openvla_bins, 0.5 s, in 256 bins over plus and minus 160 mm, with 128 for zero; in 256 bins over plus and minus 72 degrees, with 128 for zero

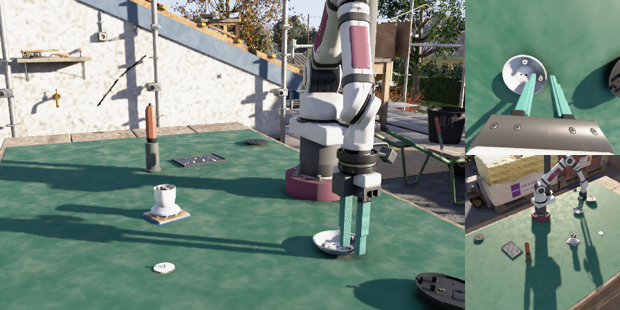R 215 159 878, 1 97 24, 48 21 -85, 28. Camera 391, -1 -97 -24

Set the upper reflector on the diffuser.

128 129 128 128 128 128 4
